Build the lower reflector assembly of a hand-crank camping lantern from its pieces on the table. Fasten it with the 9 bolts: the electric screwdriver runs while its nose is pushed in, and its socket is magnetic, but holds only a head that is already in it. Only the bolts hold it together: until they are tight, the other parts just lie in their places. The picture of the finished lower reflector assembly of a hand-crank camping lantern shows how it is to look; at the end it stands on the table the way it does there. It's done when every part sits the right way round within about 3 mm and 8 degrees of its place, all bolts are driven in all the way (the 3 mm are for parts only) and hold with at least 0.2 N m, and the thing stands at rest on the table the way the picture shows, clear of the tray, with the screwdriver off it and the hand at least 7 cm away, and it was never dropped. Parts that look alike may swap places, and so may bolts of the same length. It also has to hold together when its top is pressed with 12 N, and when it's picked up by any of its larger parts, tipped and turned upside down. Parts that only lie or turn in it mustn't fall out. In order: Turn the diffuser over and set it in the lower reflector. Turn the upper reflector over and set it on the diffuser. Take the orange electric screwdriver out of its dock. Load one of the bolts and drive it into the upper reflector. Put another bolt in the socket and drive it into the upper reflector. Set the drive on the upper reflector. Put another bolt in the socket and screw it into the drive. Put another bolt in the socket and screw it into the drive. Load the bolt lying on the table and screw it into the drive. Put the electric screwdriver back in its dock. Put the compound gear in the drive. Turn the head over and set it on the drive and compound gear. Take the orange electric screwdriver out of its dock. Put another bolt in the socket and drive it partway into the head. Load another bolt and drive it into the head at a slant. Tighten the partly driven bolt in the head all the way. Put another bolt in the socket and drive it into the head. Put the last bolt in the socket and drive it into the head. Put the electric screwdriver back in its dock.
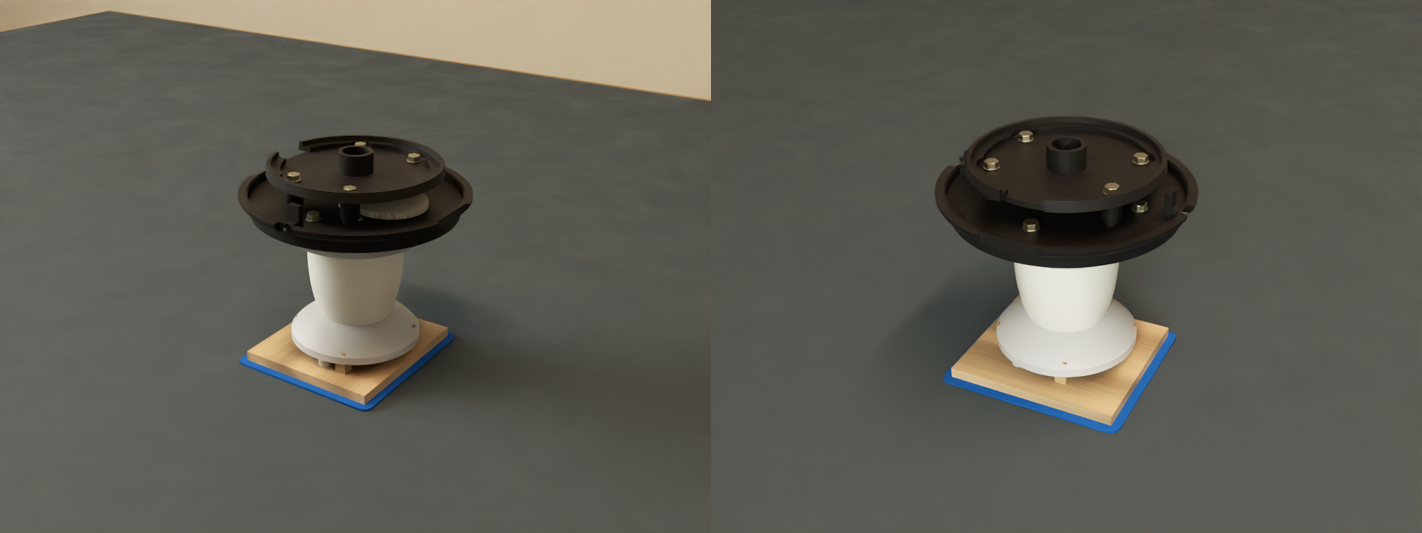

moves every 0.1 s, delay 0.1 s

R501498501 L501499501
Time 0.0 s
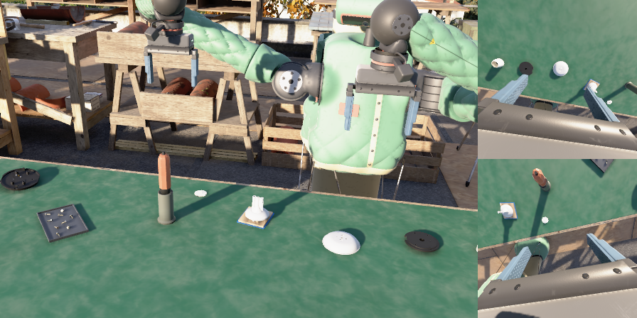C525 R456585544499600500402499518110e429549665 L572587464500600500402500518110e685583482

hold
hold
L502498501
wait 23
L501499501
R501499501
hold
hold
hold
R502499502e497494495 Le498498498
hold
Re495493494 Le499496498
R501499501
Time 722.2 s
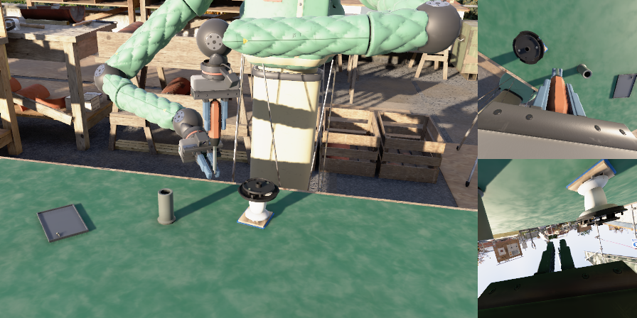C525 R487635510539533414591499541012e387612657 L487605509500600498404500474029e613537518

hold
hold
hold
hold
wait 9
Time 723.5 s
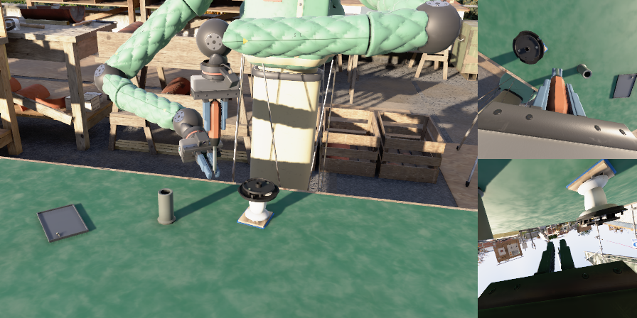C525 R487635510539533414591499541012e387612657 L487605509500600498404500474029e613537518

hold
hold
hold
hold
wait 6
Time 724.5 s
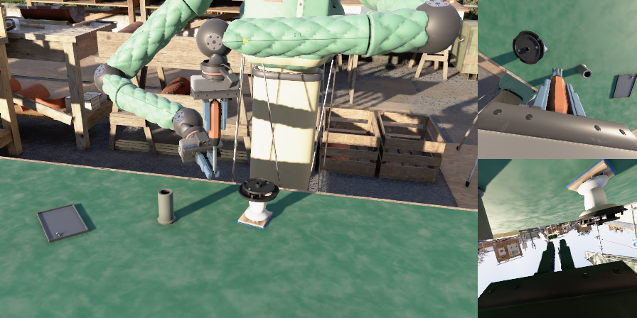C525 R487635510539533414591499541012e387612657 L487605509500600498404500474029e613537518

R501498502 L501497501
R500499504 L502494501
R497500507501500501500 L502491501
R492501509503500501500 L503489500500502500500
R486501507505499501503 L506489500500505500500
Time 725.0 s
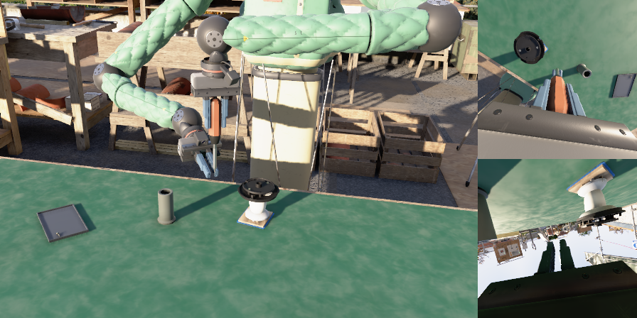C525 R485635513539535415591499541012e385609658 L488603509500600499403500475029e613536518

R480499501509499502500 L509490499500508500500
R475497496513499502495 L512493498500511500500
R472497492516500502500e472450469 L515497497500515500500
R471498490518501501500 L517500497500516500500
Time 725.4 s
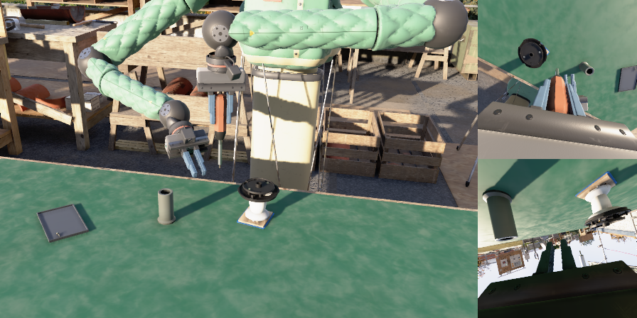C525 R474635511539550423591494541009e373592650 L492601508500600499400500492029e618535519

R471498490518502499500 L518499497500516500500
R470498490517504498500 L517499498500517500500
R472499491517505498500 L517499498500517500500e510499501
R474500490516506497500 L517500497500516500500
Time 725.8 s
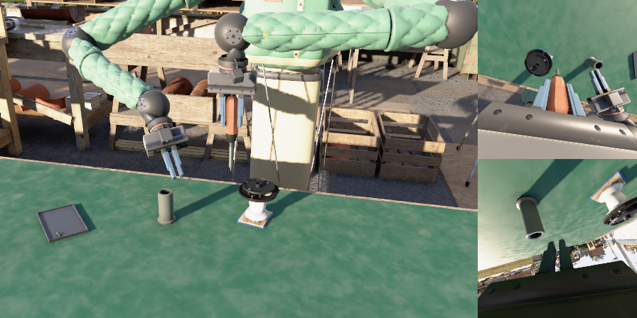C525 R461635506537567436592481533009e366576642 L499601506500600499401500517029e625534519

R475501490516508496500 L517499497500516500500
R477501491515509495500 L516499497500516500500
R478502493514510495500 L517500498500517500500
R480502494513510495500 L517500498500517500500e509499502
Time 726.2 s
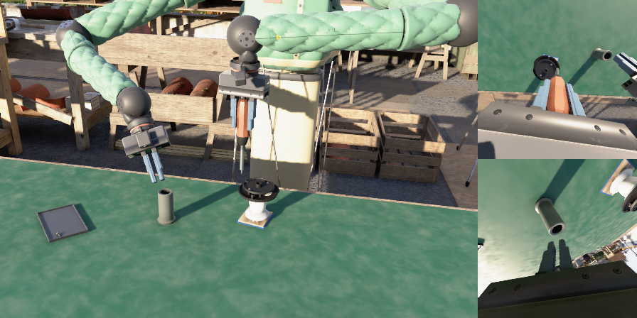C525 R450637502535578447594468515009e365572638 L505602504499600499409500541029e631534520

R479501494512511495500 L517500497500517500500
R481501494511512496500 L516499497500516500500
R481502493512513495500 L517500497500517500500
R482502493511514495500 L516501497500516500500
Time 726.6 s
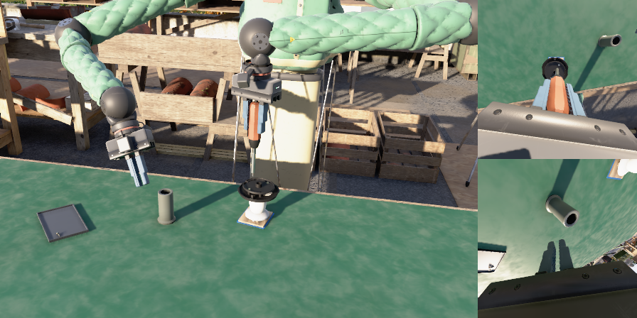C525 R441638499533584456591459492009e366570635 L512603502499600499422500563029e638533522

R481502493511514495500 L515504497500514500500
R482502494510514495500 L512506497500511500500
R483502494509514496500 L507508498500508499500e498504500
R483503495509515496500 L504509499500505499500
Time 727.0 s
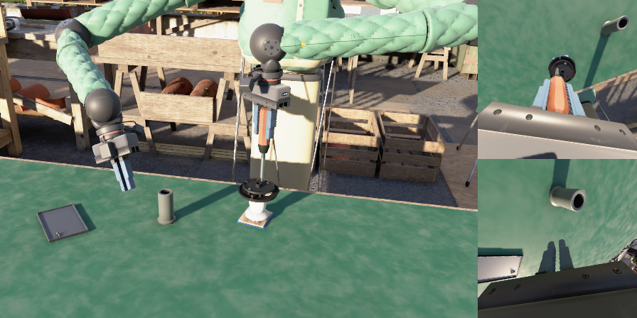C525 R432640496531587462583456466009e367570633 L517607501500600500435500576029e641533523

R484502494509515495500 L501506500
R485502494509515495500 L501503501
R486501493508515496500 L501500501
R486502494508516496500
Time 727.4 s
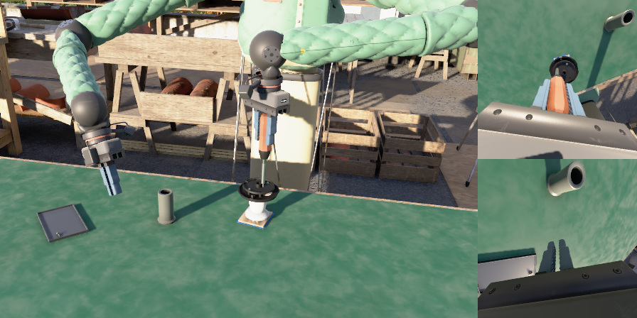C525 R425642493530590467569456442009e368571630 L517609500500600500436500577029e641535523

R487503495507516496500
R487504495507516496500
R488503495507516496500
R488502495507516496500
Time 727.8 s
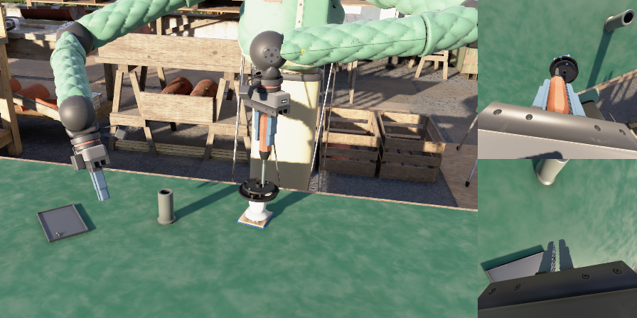C525 R418644490529591470549459423009e369572628 L517609501500600500436500577029e641535523

R487502496507516496500
R487502496507516496500
R487502497506516496500
R488503497506517496500
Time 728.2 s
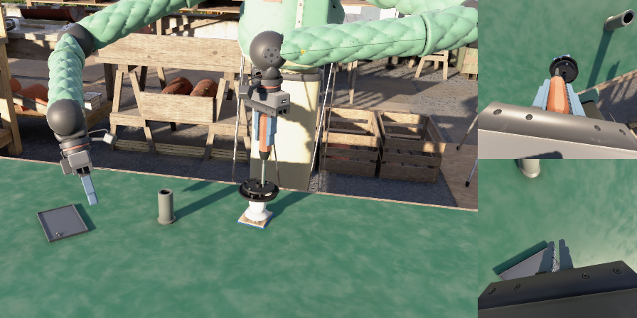C525 R412646488528592473526466410009e370573626 L517609500500600500436500577029e641535523

R488503496506516497500
R489503495506516497500
R489503495506517496500
R489503496506517496500
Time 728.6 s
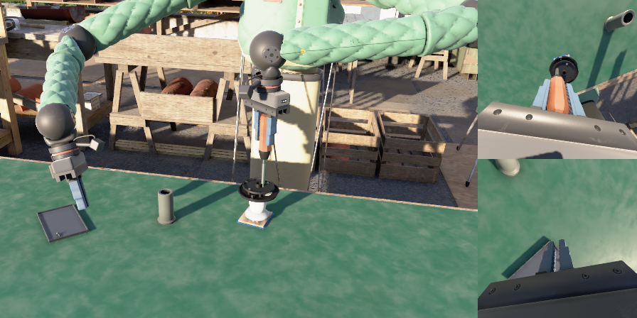C525 R406649486527593475500474403009e372574624 L517609501500600500436500577029e641535523

R489504495505517497500
R490504495505516497500
R491503496505517496500
R491503497505517496500
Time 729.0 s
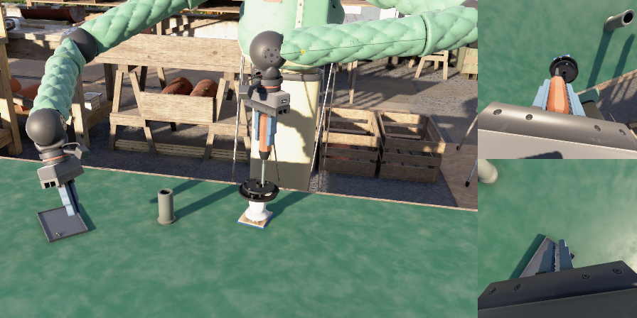C525 R401651484526593476473483405009e374576622 L517609501500600500436500577029e641535523

R491505497505516496500
R490505496505517496500e510504485
R490505495505517497500
R491504496505516497500
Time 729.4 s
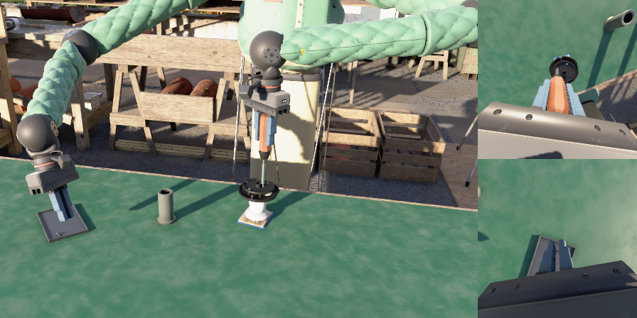C525 R396654482526594476450492414009e375576620 L517609500500600500436500577029e641534523

R493506497504514497500
R494508498503511498500
R496511499502507499500
R498511500501504499500
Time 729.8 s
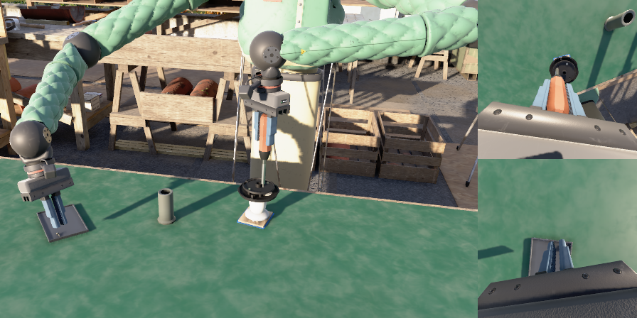C525 R393659481526594477436499423009e377579618 L517609501500600500436500577029e641534523

R499508501
R500503501
R501500501
hold
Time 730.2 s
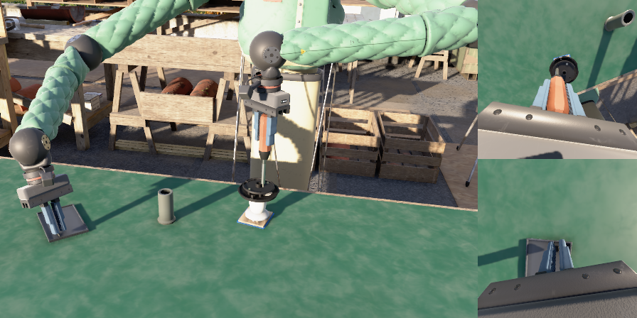C525 R393662481526594477435499424009e378580618 L517609501500600500436500577029e641534523

hold
hold
hold
hold
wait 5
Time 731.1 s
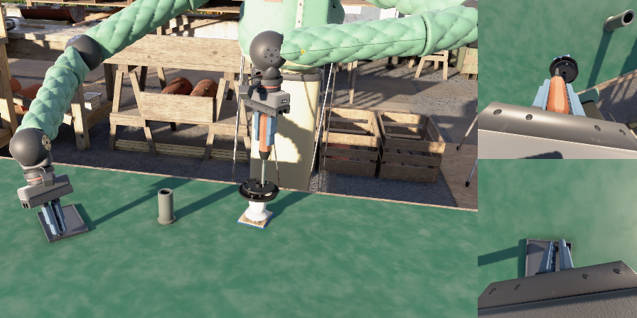C525 R393662481526594477435499424009e378580618 L517609501500600500436500577029e641534523

hold
hold
hold
hold
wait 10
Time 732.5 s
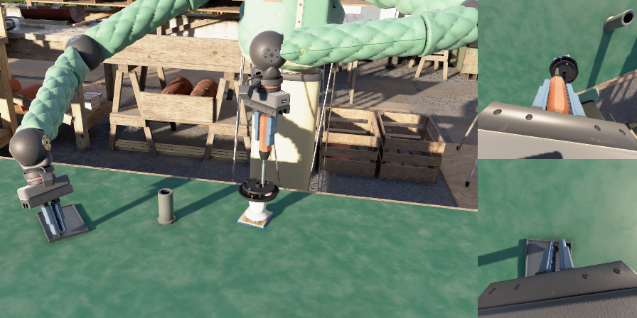C525 R393662481526594477435499424009e378580618 L517609501500600500436500577029e641534523

hold
hold
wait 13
L501498501
L499501500
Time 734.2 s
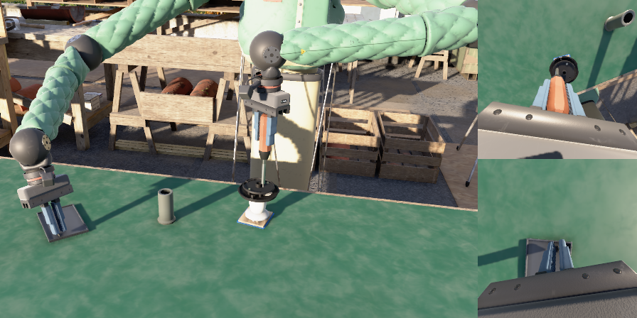C525 R393662481526594477435499424009e378580618 L517609501500600500436500577029e641534523

L497504499
L498504500
L500503500
L501502501
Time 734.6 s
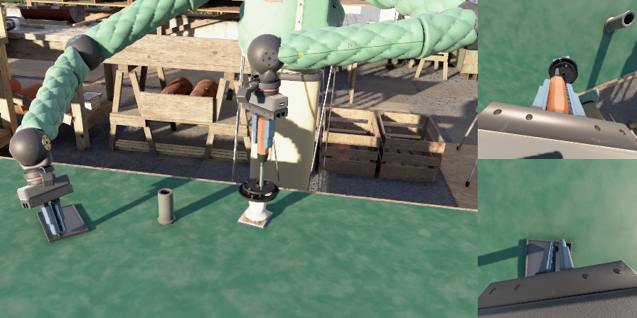C525 R393662481526594477435499424009e378580618 L515612500500600500436500577029e640536523

L502500501
L502499501
L501499501
L501500501
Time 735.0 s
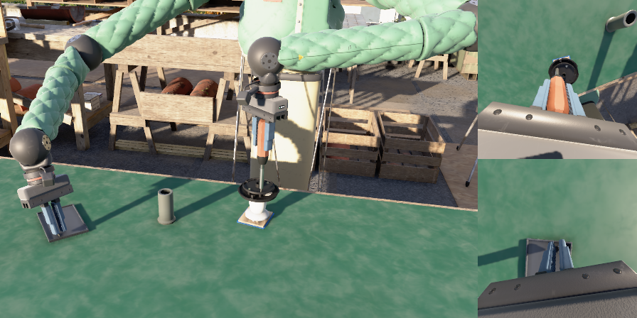C525 R393662481526594477435499424009e378580618 L516613500500600500436500577029e640537523

hold
L501499501
L501499501
hold
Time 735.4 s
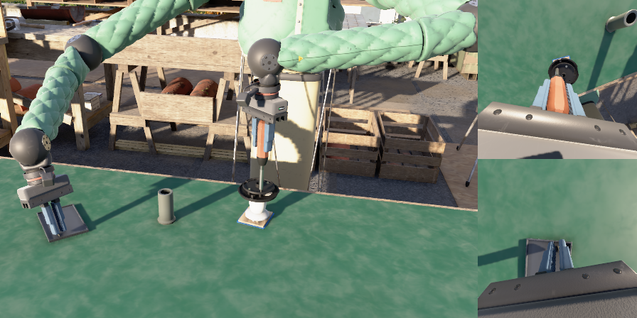C525 R393662481526594477435499424009e378580618 L515613500500600500436500577029e640537523

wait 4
L501499501
L502502501
L502503501
L502502501
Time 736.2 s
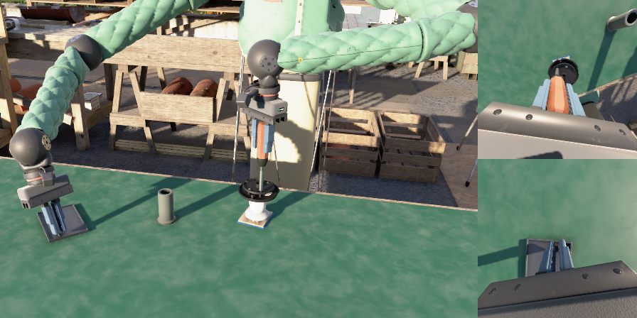C525 R393662481526594477435499424009e378580618 L515614500500600500436500577029e640538523

L501503501
L501504500
L501504500
hold
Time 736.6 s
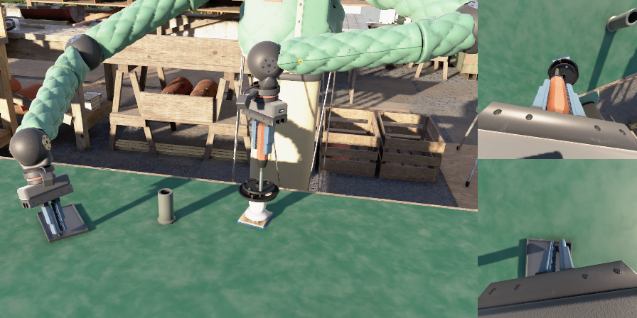C525 R393662481526594477435499424009e378580618 L515615500500600500436500577029e639538523

hold
hold
hold
hold
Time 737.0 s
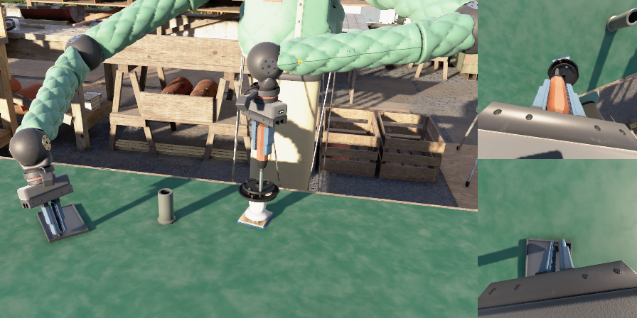C525 R393662481526594477435499424009e378580617 L515615500500600500436500577029e639538523

hold
hold
hold
hold
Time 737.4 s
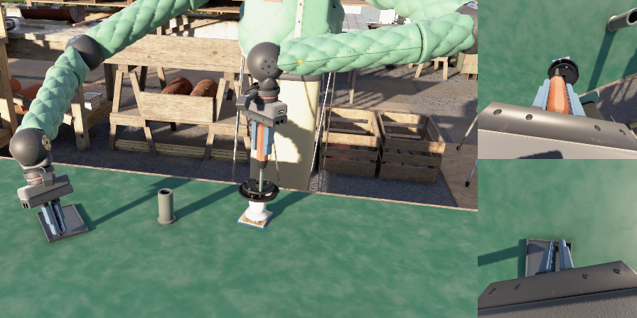C525 R393662481526594477435499424009e378580617 L515615500500600500436500577029e639538523

hold
hold
L501503501
hold
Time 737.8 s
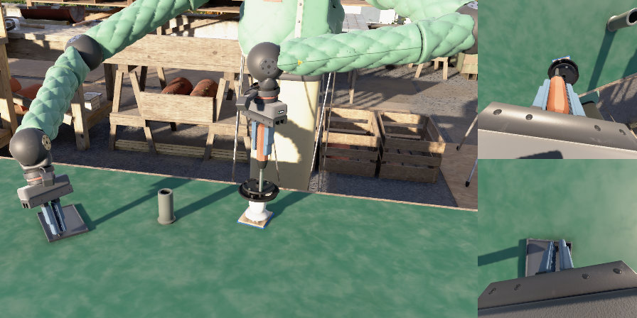C525 R393662481526594477435499424009e378580618 L515615500500600500436500577029e639538523

hold
L502502501499501501500
hold
hold
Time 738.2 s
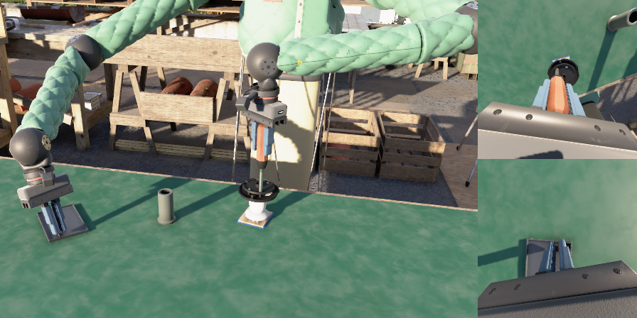C525 R393662481526594477435499424009e378580618 L515616500500600500437500577029e640538523

hold
hold
hold
L501502502
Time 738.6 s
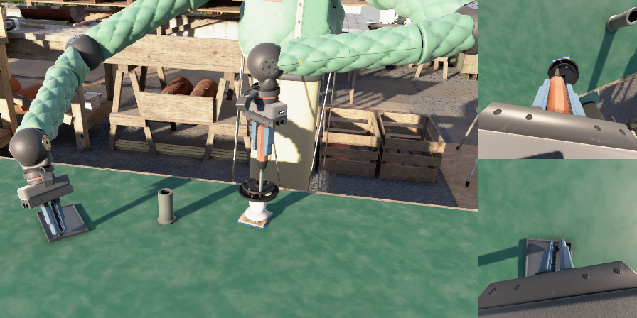C525 R393662481526594477435499424009e378580618 L515616500500600500437500577029e639538523

L501503502
hold
hold
L502502501
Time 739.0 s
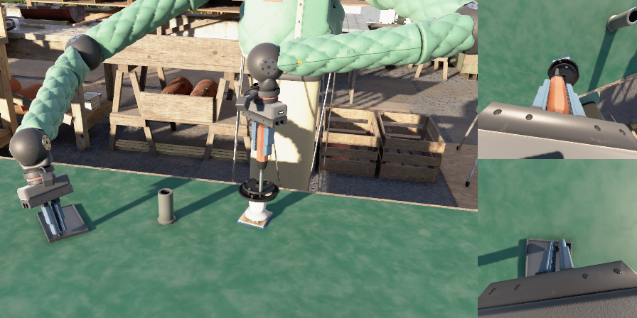C525 R393662481526594477435499424009e378580618 L515616500500600500437500577029e639538523

Le495502499
hold
L501502501
hold
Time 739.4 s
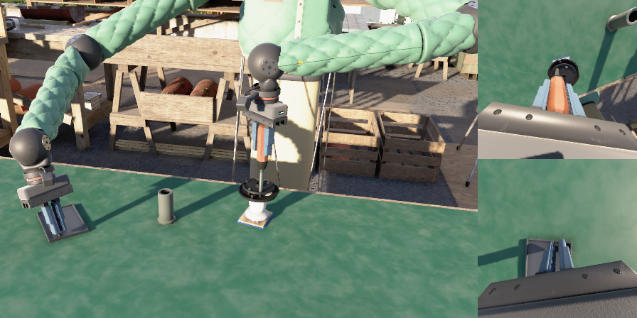C525 R393662481526594477435499424009e378580618 L515616500499600500437500577029e640538523

hold
hold
hold
hold
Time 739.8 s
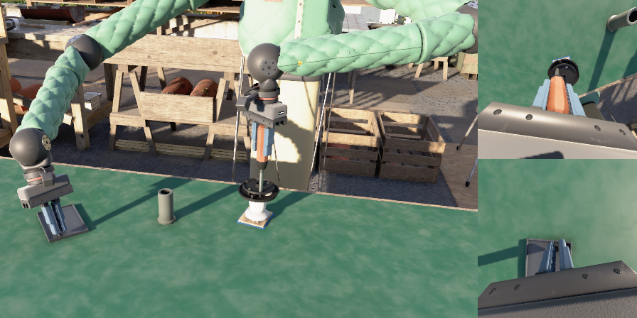C525 R393662481526594477435499424009e378580617 L515616500500600500437500577029e639538523

L502502501
hold
hold
L501500501
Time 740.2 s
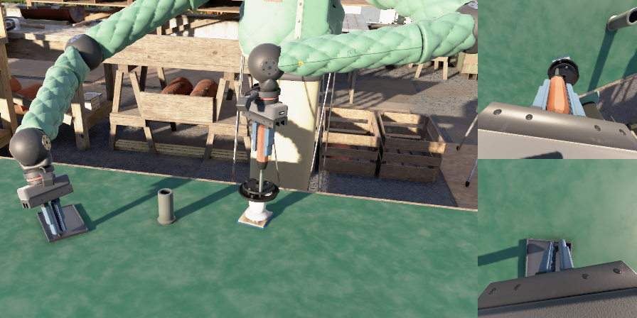C525 R393662481526594477435499424009e378580618 L515616500499600500437500577029e640538523

L502499501
L502498501
L502498501
hold
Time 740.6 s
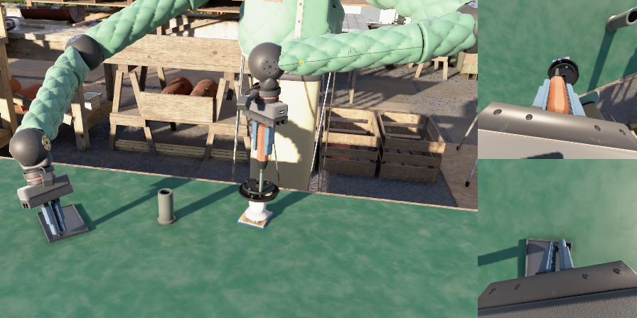C525 R393662481526594477435499424009e378580618 L516615500499600500437500577029e640538523

hold
hold
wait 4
L501499502499500499500
L500499503498500498500
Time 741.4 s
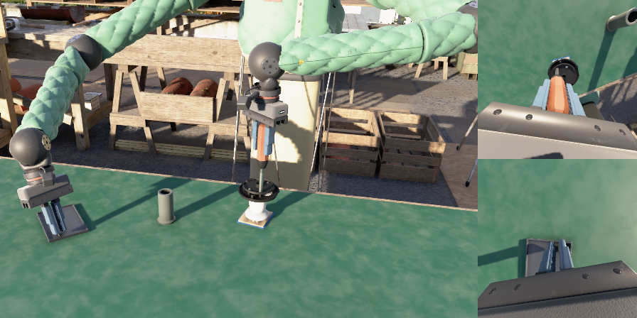C525 R393662481526594477435499424009e378580618 L516615500499600499437500577029e640538523

L498500505495500496500
L496500507493500494500
L494500509491500492500
L492501511489500491500
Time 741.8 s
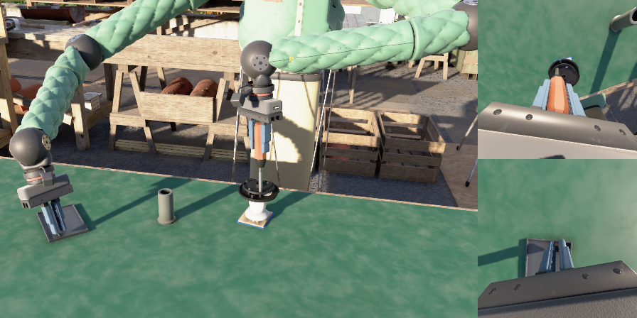C525 R393662481526594477435499424009e378580618 L513616503508599489437514577029e634535521

L492502512488500491500
L493503511488500491500e466494493
L493503511488500491500
L493503510488500491500
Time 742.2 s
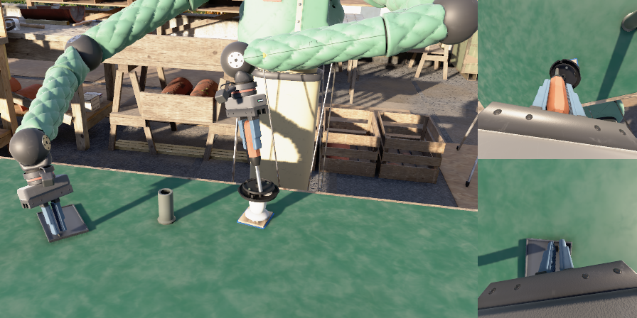C525 R393662481526594477435499424009e378580618 L510617508522593471441536572029e620531518

L495502508491500493500
L497500506492500495500
L498496505495500497500
L499492504497500498500
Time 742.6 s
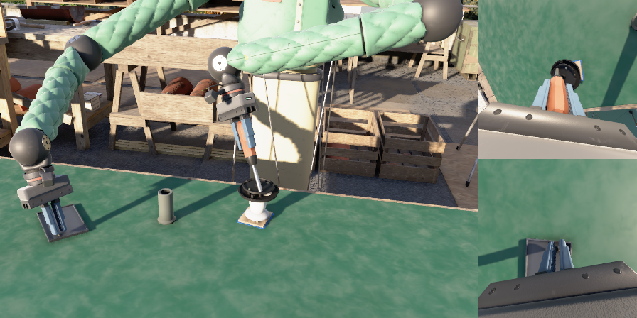C525 R393662481526594477435499424009e378580617 L508618510529587461444549567029e612530518

L499489504
L498487505
L499488504
L500491502
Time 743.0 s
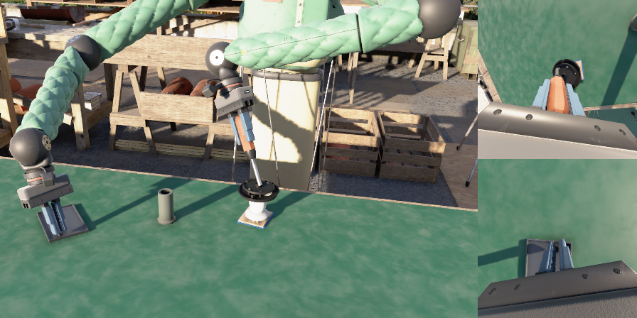C525 R393662481526594477435499424009e378580618 L507613511530587460445550567029e610528517

L500495501
hold
L501498501
hold
hold
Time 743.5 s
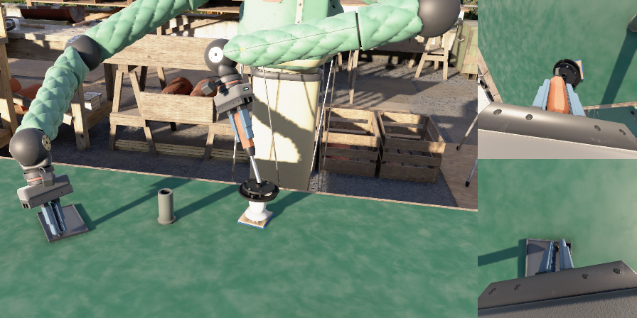C525 R393662481526594477435499424009e378580618 L507613511530587460445550567029e610528517

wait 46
R501498501500501501500
R501499501500501503500
R501500501501500504500
R501500500501500504500
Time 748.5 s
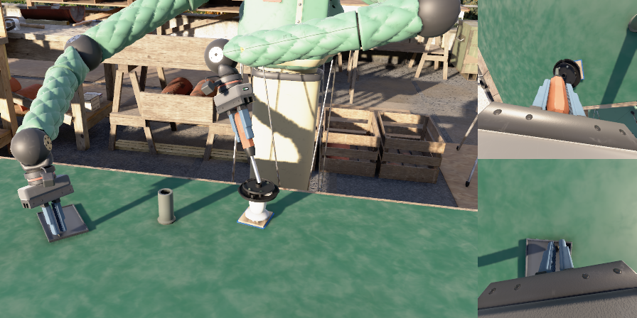C525 R393662481523595477434498425009e378580617 L507613511530587460445550567029e610528517

R502501500
R502502501500500502500
R502503501
R501502501
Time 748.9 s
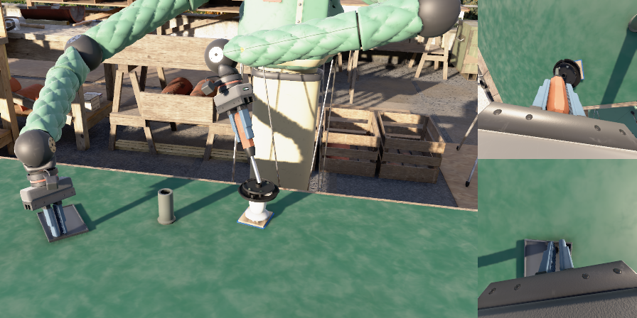C525 R393664480520596478434496425009e379580617 L507613511530587460445550567029e610528517

R501502502
R501498501
hold
R501498501
hold
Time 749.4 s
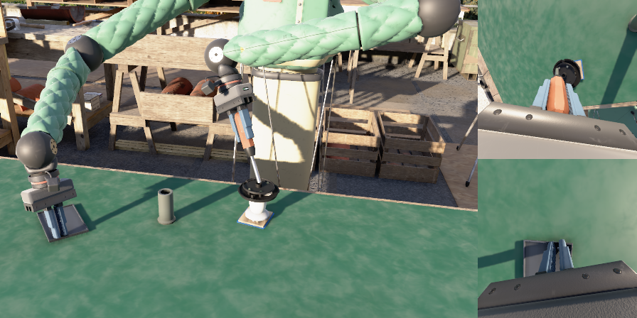C525 R393665480520596478434496425009e379580617 L507613511530587460445550567029e610528517

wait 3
R501498501500500500491
hold
hold
R501498501
hold
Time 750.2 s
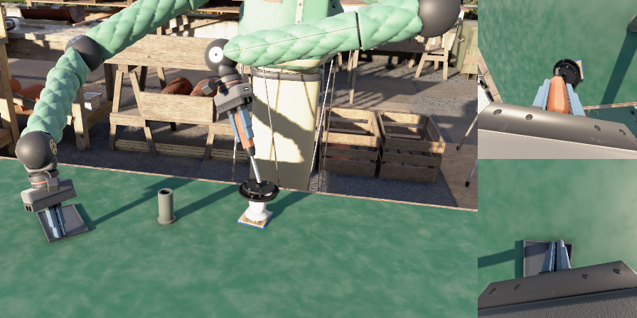C525 R393664481520596478434496425002e379580617 L507613511530587460445550567029e610528517

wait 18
R501496501
R501492501
R502486501
R506480503502502499500
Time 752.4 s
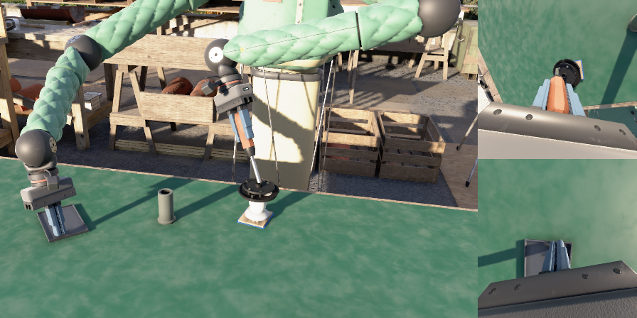C525 R393662481520596478434496425002e378579617 L506613511530587460445550567029e610528517

R511477504504505497500
R516477506506507495500
R520479507508510493500
R523482508509512493500
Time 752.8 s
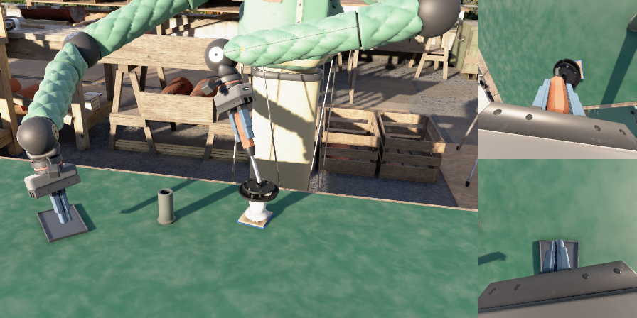C525 R399653483525596484426507433002e377577617 L507613511530587460444550567029e610528517

R526485509510512493500
R526486509510512492500
R527486510511513492500
R528488511512513493500e509502487
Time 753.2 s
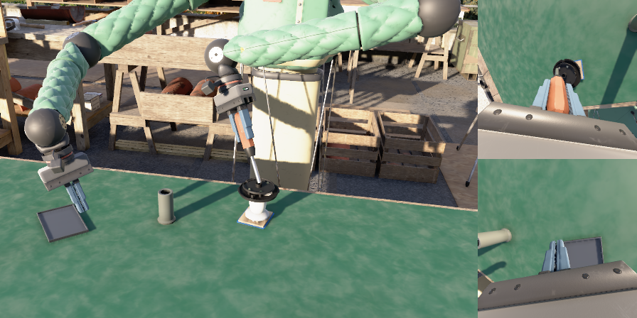C525 R411648487533594493417526451002e378578616 L507613511530587460445550567029e610528517

R528489510512512494500
R527488509511512494500
R528488510512512494500 L501497501500499501500
R527489509513512495500 L500496501500497502500
